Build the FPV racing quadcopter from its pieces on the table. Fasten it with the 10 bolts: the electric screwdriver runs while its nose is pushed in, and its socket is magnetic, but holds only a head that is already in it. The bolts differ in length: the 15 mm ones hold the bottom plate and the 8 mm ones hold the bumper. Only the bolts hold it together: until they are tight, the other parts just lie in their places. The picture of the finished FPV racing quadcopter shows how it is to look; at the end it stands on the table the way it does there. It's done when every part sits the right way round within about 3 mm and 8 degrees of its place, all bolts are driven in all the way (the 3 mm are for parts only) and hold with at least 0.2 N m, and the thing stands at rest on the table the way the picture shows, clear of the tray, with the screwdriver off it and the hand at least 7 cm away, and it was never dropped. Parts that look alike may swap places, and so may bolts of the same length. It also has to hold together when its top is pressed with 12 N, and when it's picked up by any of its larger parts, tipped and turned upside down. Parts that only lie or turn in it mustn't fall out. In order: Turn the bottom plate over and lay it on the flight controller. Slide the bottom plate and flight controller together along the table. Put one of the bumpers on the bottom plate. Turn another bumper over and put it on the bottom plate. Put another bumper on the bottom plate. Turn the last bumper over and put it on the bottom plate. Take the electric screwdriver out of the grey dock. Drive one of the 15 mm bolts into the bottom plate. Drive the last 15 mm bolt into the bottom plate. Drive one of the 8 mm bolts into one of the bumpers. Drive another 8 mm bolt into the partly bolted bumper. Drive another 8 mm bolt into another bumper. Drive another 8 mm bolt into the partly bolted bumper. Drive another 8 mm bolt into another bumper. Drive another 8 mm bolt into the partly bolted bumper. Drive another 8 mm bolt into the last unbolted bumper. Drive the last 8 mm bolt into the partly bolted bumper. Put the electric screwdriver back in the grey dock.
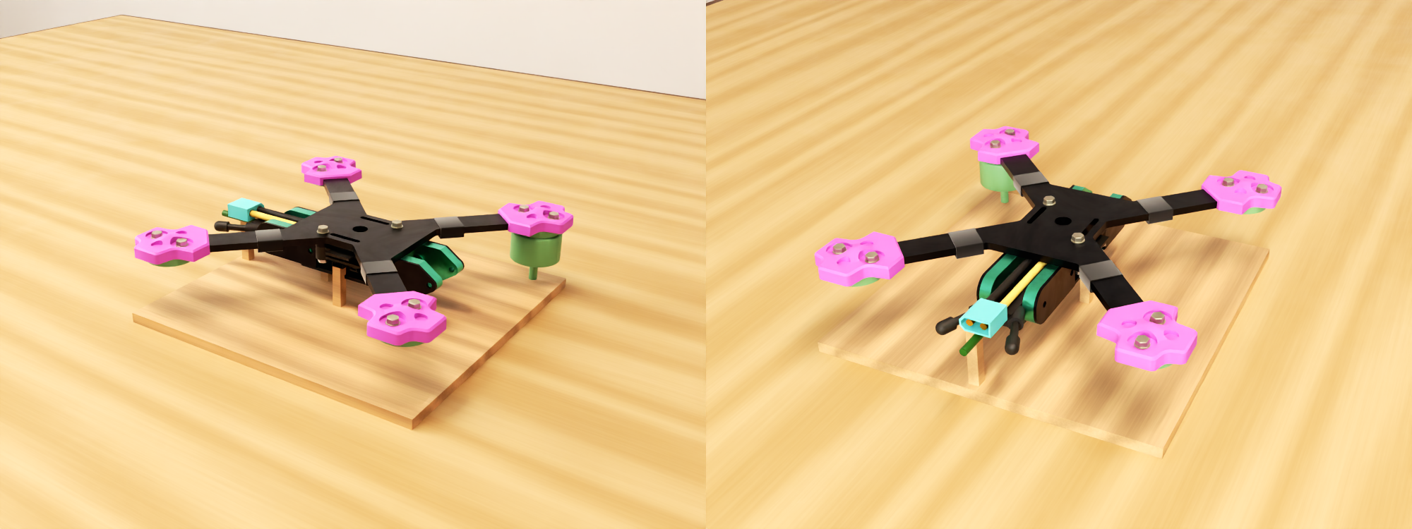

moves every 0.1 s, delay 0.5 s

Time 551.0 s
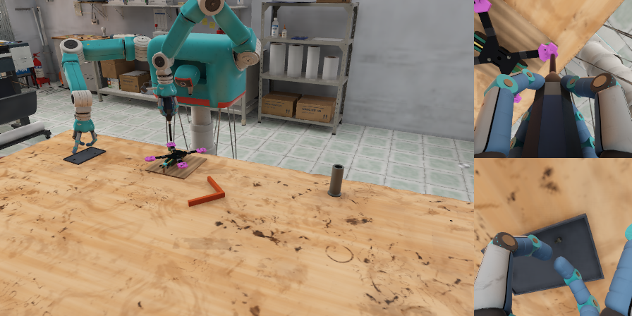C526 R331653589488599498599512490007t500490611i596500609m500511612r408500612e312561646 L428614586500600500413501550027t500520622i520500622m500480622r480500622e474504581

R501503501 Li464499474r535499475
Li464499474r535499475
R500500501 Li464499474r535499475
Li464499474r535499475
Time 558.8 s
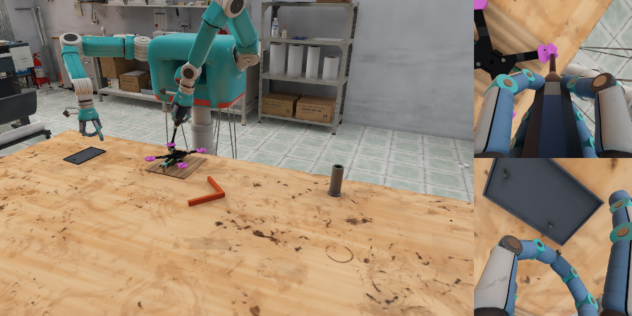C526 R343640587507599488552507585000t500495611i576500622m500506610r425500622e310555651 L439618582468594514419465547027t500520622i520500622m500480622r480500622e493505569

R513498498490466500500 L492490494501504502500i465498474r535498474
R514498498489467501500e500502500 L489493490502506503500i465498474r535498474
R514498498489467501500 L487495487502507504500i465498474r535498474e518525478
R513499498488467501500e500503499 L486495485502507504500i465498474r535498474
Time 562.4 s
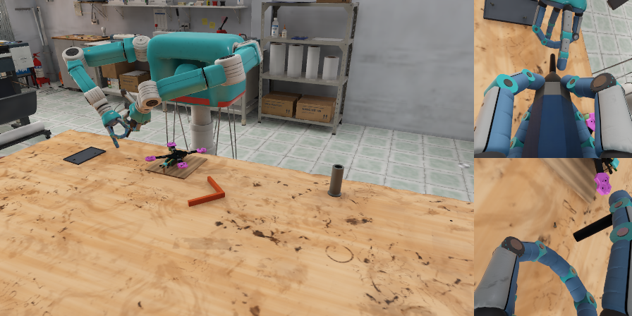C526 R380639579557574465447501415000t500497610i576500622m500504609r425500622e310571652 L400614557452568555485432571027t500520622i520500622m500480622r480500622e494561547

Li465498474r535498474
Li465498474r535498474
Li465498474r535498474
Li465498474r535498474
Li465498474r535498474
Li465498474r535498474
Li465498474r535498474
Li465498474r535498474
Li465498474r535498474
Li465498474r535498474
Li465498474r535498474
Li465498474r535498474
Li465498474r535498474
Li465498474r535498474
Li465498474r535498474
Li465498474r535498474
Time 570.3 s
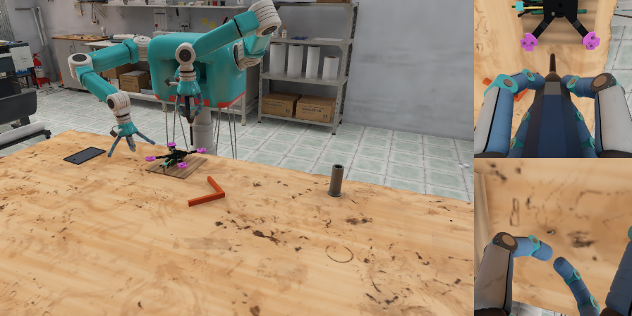C526 R390651570515599492462513592007t500490611i596500608m500510611r409500613e333574618 L456601546500600500465500594027t500520622i520500622m500480622r480500622e522520556

Li465497474r535497473
R500499501500501500500r497500497 Li465497474r535497473
Rr497500497 Li465497474r535497473
Rr497500497 Li465497474r535497473
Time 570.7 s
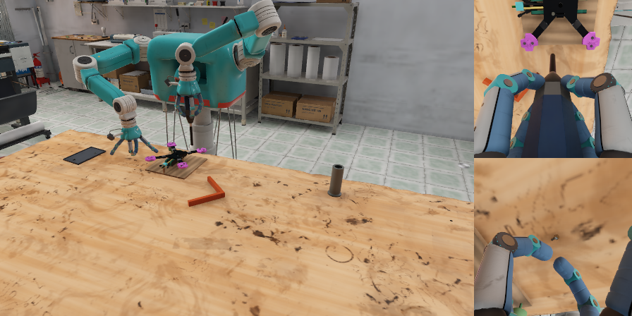C526 R392653568506600498501502600007t500490611i596500608m500510611r410500614e338574614 L456601546500600500465500594027t500520622i520500622m500480622r480500622e522520556

Rr498500498 Li465497474r535497473
Li465497474r535497473
Li465497474r535497473
Rr498500498 Li465497474r535497473
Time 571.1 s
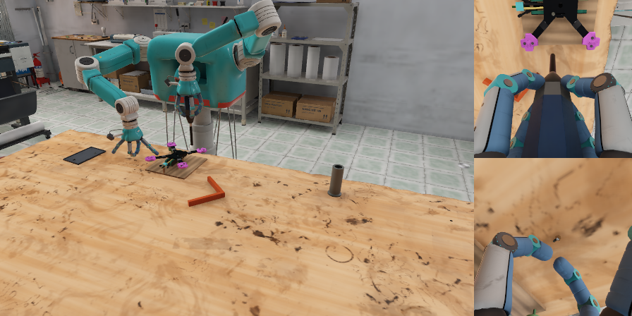C526 R393654568503600500512500599007t500490611i596500608m500510611r407500611e340575613 L456601546500600500465500594027t500520622i520500622m500480622r480500622e522520556

Rr496500496 Li465497474r535497473
Li465497474r535497473
Li465497474r535497473
Li465497474r535497473
R501500501 Li465497474r535497473
R501503501 Li465497474r535497473
R500508501 Li465497474r535497473
R500512501 Li465497474r535497473
R500512501 Li465497474r535497473
R499510500 Li465497474r535497473
R500507500 Li465497474r535497473
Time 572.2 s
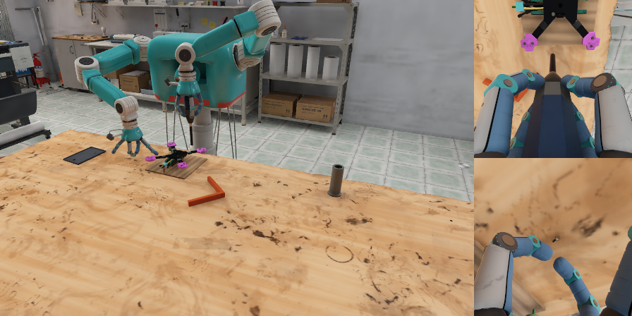C526 R393654568504600500512500599007t500490611i596500608m500510611r408500612e340575613 L456601546500600500465500594027t500520622i520500622m500480622r480500622e522520556

R500504501 Li465497474r535497473
R500502501r496500496 Li465497474r535497473
Ri499500501 Li465497474r535497473
Rr496500496 Li465497474r535497473
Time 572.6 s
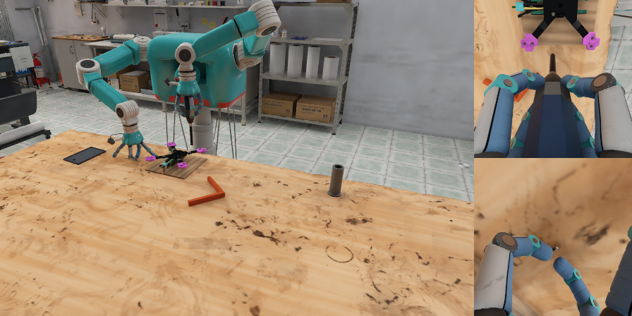C526 R393659568504600500512500599007t500490611i596500608m500510611r408500612e341578613 L456601546500600500465500594027t500520622i520500622m500480622r480500622e522520556

Li465497474r535497473
Rr496500496 Li465497474r535497473
Li465497474r535497473
Rr496500496 Li465497474r535497473
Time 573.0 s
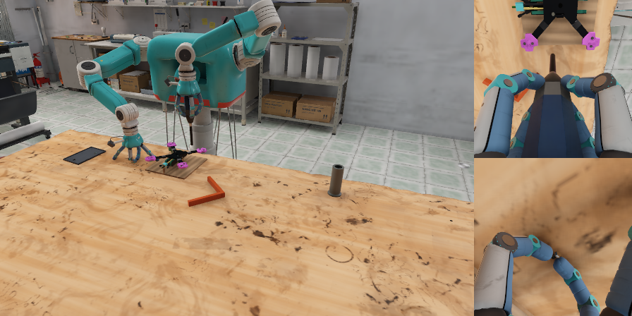C526 R393661567504600500512500599007t500490611i596500608m500510611r406500611e341579613 L456601546500600500465500594027t500520622i520500622m500480622r480500622e522520556

Ri499500502 Li465497474r535497473
Rt500504500i500500501m500495500r498500498 Li465497474r535497473
Rr499500499 Li465497474r535497473
Rt500504500 Li465497474r535497473
Rt500504500m500495500 Li465497474r535497473
Rt500501500i499500501m500498499 Li465497474r535497473
Rt500501499i496500503m500498498r502500501 Li465497474r535497473
Ri495500504r503500502 Li465497474r535497473
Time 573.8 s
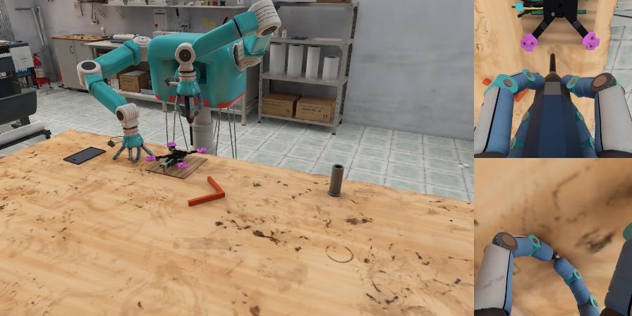C526 R393661567504600500512500599003t500492611i596500609m500509611r404500609e342579613 L456601546500600500465500594027t500520622i520500622m500480622r480500622e522520556

Ri495500504r503500503 Li465497474r535497473
Ri495500504m500497498r503500503 Li465497474r535497473
Li465497474r535497473
R500499501t500503498m500495497 Li465497474r535497473
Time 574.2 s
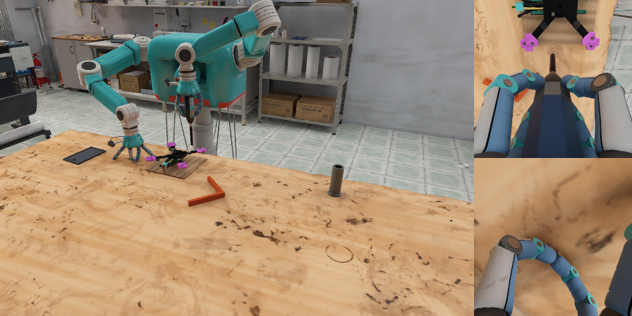C526 R393661567504600500512500599000t500494611i596500608m500506611r405500609e342579613 L456601546500600500465500594027t500520622i520500622m500480622r480500622e522520556

R500497501t500505497m500493495r504500504 Li465497474r535497473
R500493501t500505496i495500504m500492494r505500504 Li465497474r535497473
R500489501t500506496i495500504m500491494r505500504 Li465497474r535497473
R500487501t500506495i495500504m500490493 Li465497474r535497473
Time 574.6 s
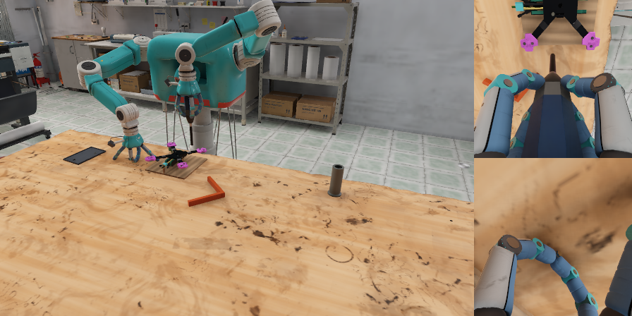C526 R393661567504600500512500599000t500494610i596500609m500506610r405500610e342579613 L456601546500600500465500594027t500520622i520500622m500480622r480500622e522520556

R501488501t500507495i495500504m500489492r501500501 Li465497474r535497473
R500491501t500508494i494500504m500488491 Li465497474r535497473
Rt500508493i494500504m500488490r501500500 Li465497474r535497473
Rt500509493i494500504m500487490r501500501 Li465497474r535497473
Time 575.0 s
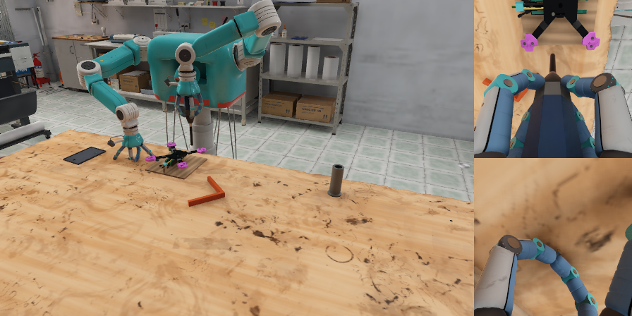C526 R393660568504600500512500599000t500495611i592500612m500506610r410500614e341578613 L456601546500600500465500594027t500520622i520500622m500480622r480500622e522520556

Rt500509492i494500503m500486488 Li465497474r535497473
Ri494500503r504500503 Li465497474r535497473
Rr503500502 Li465497474r535497473
Ri496500502r501500501 Li465497474r535497473
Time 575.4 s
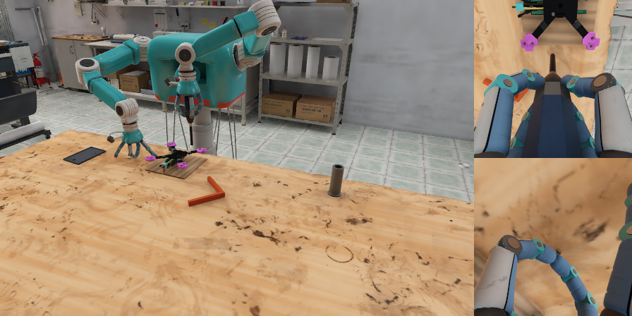C526 R393656568504600500512500599000t500495611i587500615m500506611r413500616e340576613 L456601546500600500465500594027t500520622i520500622m500480622r480500622e522520556

Li465497474r535497473
Ri497500501r499500499 Li465497474r535497473
Ri498500501 Li465497474r535497473
Li465497474r535497473
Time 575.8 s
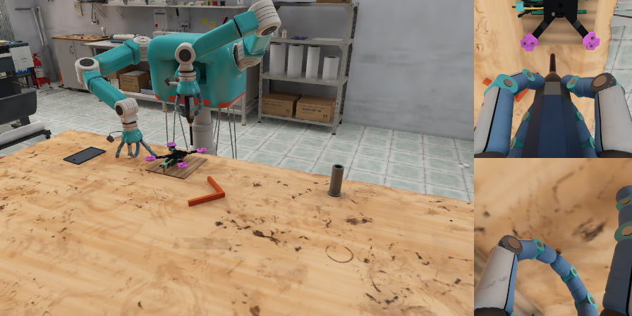C526 R393656568504600500512500599000t500495611i580500620m500506611r414500617e340576613 L456601546500600500465500594027t500520622i520500622m500480622r480500622e522520556

Rr502500501 Li465497474r535497473
Rr504500502 Li465497474r535497473
Li465497474r535497473
Rr504500502 Li465497475r535497474
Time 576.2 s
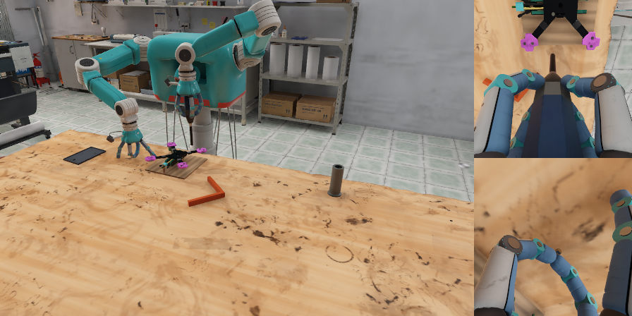C526 R393656568504600500512500599000t500495611i576500622m500506611r416500618e340576613 L456601546500600500465500594027t500520622i520500622m500480622r480500622e522520556

Rr504500502 Li465497475r535497474
Li465497475r535497474
R500498501499497500500r503500501 L498498501i465497474r535497473
R499497502498492499500 L495498501501500501500i465497475r535497474e496499500
R497495504496484497500r502500501 L490497501503500503500i465497475r535497474
R495493505495476495500 L485497500505500505500i465497475r535497474
R494492505493470494500 L481498500506500506500i465497475r535497474
R494492505491467494500 L479498500507500506500i465497475r535497474
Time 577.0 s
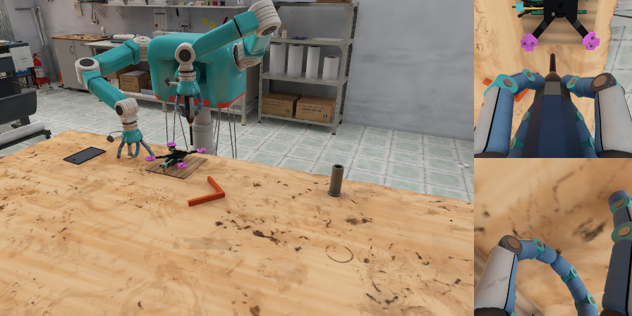C526 R393656568504600500511500599000t500495611i575500622m500506611r422500621e340576613 L456601546500600500465500594027t500520622i520500622m500480622r480500622e522520556

R494491506490467495500 L479498501507500506500i465497475r535497474
R493491507489467496500 L480499501507500506500i465497475r535497474
R493492507488467497500e484493516 L480499500507500507500i465497475r535497474
R493492506487467497500 L479500500507500507500i465497475r535497474
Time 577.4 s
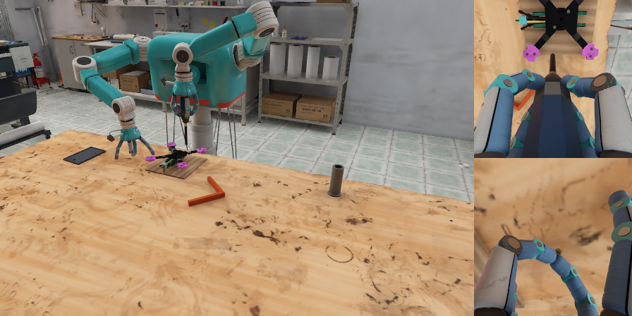C526 R391654569511599495478508597000t500495611i575500622m500506611r424500622e334575617 L449601546494600507466492594027t500520622i520500622m500480622r480500622e519522554

R494491506487467498500 L478500500507500507500i465497475r535497474
R494492506486467498500 L478501501507500506500i465497475r535497474
R494491506484468499500 L478501501507500506500i465497475r535497474
R494491507483468499500 L478501501506500506500i465497475r535497474
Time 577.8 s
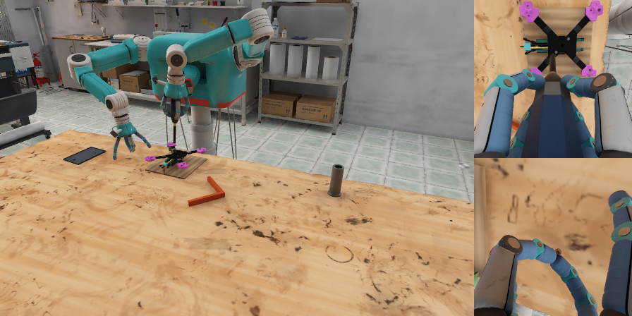C526 R388651571522597487436524573000t500495611i575500622m500506611r424500622e327572624 L440601546485597518467478592027t500520622i520500622m500480622r480500622e515528552

R494491506483468500500 L479501500506500507500i465497475r535497474
R494492506482469501500 L479502501507500507500i465497475r535497474e487515497
R494492506481470501500e490496517 L479503501507500506500i465497475r535497474
R494491507480470502500 L478502501507500506500i465497475r535497474
